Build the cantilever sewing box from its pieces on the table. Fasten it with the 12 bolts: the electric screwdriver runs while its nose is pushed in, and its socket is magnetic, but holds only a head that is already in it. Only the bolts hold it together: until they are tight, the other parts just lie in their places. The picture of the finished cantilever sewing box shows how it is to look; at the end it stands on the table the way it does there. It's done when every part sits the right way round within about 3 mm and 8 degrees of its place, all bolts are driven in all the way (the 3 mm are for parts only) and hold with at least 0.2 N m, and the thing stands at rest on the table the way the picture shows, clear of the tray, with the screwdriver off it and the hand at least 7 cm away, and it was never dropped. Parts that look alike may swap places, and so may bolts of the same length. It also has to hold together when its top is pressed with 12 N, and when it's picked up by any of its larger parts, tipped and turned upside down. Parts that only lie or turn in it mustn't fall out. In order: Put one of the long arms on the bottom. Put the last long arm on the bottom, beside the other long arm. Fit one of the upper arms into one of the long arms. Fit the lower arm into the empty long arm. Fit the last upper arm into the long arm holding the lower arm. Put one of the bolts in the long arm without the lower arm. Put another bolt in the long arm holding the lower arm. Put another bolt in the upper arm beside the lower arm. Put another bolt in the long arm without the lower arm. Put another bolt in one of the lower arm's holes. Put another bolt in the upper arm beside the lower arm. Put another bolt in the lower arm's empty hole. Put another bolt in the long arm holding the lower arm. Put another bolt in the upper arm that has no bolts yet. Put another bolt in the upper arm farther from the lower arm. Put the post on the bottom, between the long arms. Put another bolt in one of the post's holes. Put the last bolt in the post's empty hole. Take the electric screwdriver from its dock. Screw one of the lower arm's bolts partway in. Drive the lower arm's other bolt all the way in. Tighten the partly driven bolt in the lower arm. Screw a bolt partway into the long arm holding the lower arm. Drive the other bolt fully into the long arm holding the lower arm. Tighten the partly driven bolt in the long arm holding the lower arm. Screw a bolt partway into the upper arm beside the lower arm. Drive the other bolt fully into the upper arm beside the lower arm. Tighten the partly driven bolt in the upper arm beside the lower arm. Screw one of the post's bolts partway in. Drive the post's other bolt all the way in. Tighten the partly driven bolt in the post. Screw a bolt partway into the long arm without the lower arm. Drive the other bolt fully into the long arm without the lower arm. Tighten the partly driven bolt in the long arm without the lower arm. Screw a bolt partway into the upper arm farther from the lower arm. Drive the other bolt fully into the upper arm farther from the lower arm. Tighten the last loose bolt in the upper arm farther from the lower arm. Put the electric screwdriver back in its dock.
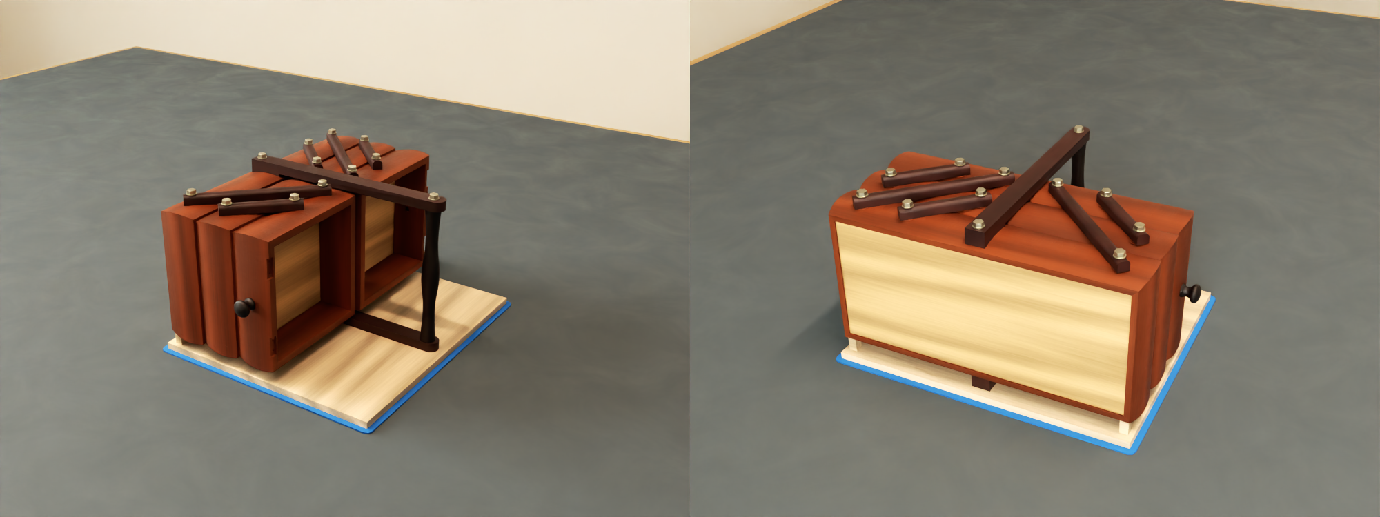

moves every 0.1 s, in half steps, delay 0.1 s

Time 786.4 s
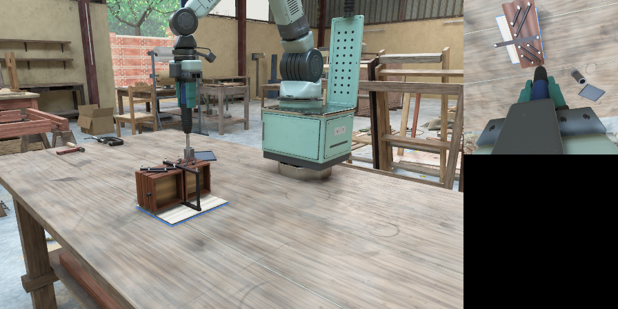C515 R467529503500600500428500570031e528421525

R498498500
R498496500
R500492500
hold
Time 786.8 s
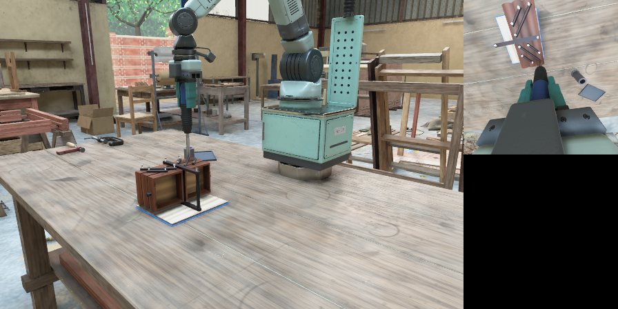C515 R467529503500600500428500570031e528421525

R500490500
hold
hold
hold
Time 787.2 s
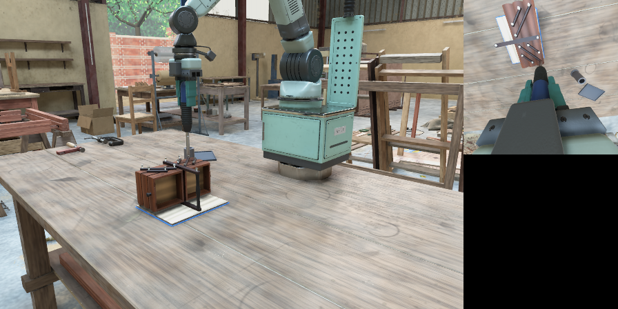C515 R467528503500600500429500570031e529420525

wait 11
R498496499
R493488498
R486482493
R474484486
R469492481
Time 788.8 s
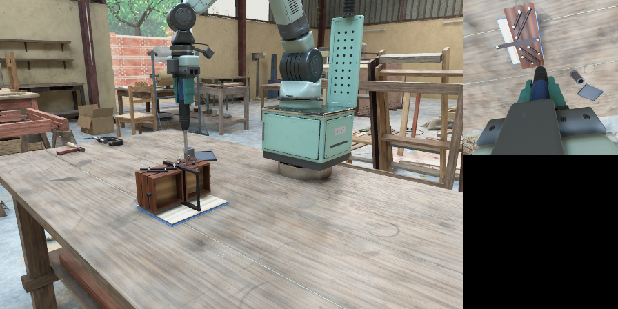C515 R465525502500600500429500570031e529420525

R469498481
R476498485
R483498488
R488496493
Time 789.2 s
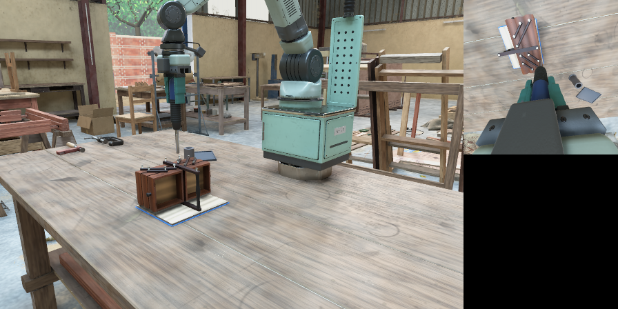C515 R459525498500600500429500570031e525423523

R493498498
R498498499
hold
hold
hold
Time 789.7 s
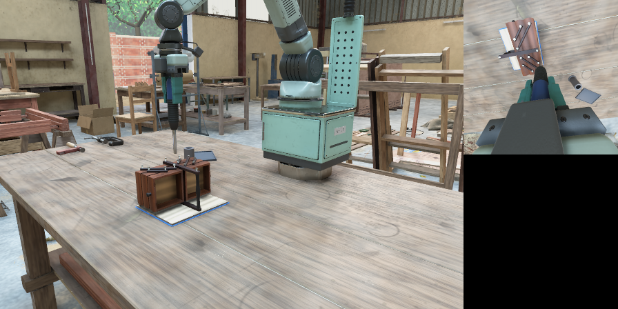C515 R458525497500600500429500570031e524424522

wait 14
R501498504
R503500505
R504500507
R503500505
